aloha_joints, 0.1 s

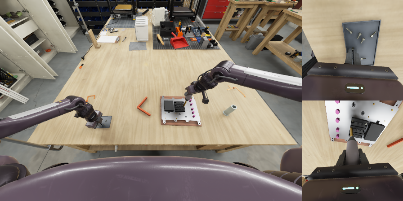R joints 95 57 -110 101 -54 -11 116, 559 -259 184, 36 10 -93, -26 96 0, 36. L joints 56 66 -89 92 -59 -14 13, 404 370 15, 0 0 -100, 99 -15 0, 3. Torso joints 783. Base. Head 0 55. Camera 129 0 723, 57 0 -82, 0 -100 0
[0.972, 1.156, -1.558, 1.602, -1.025, -0.251, 0.222, 0.02, 1.655, 1.003, -1.926, 1.757, -0.941, -0.183, 2.018, 0.33, 0.783, 0.000, 0.000, 0.000, -0.002, 0.959]

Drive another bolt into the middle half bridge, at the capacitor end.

[0.972, 1.157, -1.558, 1.603, -1.025, -0.251, 0.222, 0.00, 1.657, 1.014, -1.925, 1.765, -0.942, -0.181, 2.015, 0.00, 0.784, 0.000, 0.000, 0.000, -0.001, 0.959]
